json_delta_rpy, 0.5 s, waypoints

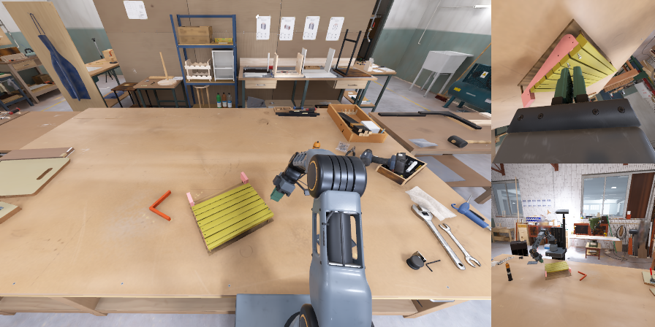R 535 39 881, -24 46 -86, -96 -1 27, 6. Base. Camera 25 167 1507, 76 1 -65, 1 -100 0

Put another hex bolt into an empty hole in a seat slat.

{"arm": {"position": {"x": 24.6, "y": 38.6, "z": -5.2}, "rotation": {"roll": -6.7, "pitch": -10.0, "yaw": 28.4}, "grip": 0.00}, "base": {"forward": 0.2, "left": 0.0, "turn_left": 0.0}}
